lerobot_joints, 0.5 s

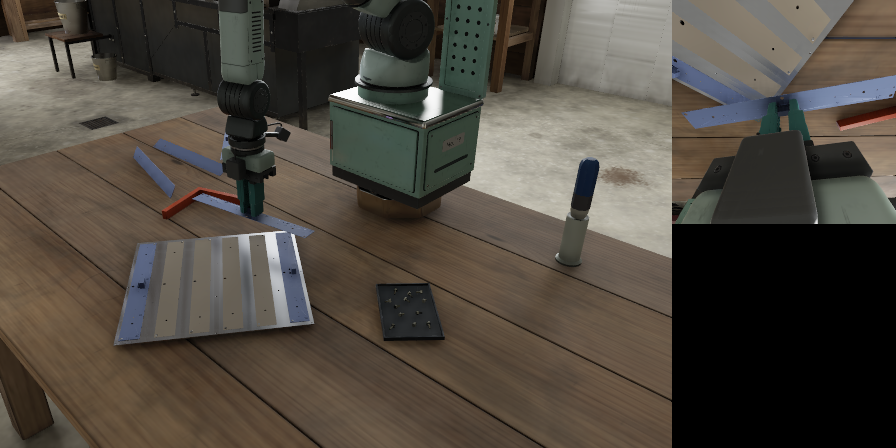R joints 15 45 2 131 -28 4 5, 336 -106 65, 0 0 -100, 18 -98 0, 17. Camera 975 748 609, -63 -61 -48, -70 72 0
{"j1.pos": 14.7, "j2.pos": 45.5, "j3.pos": 2.3, "j4.pos": 131.0, "j5.pos": -28.4, "j6.pos": 4.0, "j7.pos": 4.5, "grip.pos": 18}

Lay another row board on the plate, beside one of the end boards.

{"j1.pos": 4.0, "j2.pos": 46.5, "j3.pos": 2.4, "j4.pos": 125.3, "j5.pos": -12.5, "j6.pos": 8.2, "j7.pos": 21.4, "grip.pos": 0}
